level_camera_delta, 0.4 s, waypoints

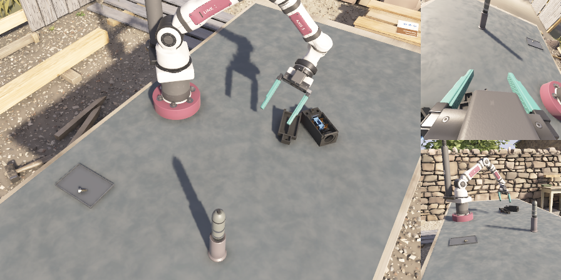R 201 747 810, -53 57 -62, -83 -22 51, 80. Camera 880, 0 73 68, 100 0 0

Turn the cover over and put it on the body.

R480505520565521497500
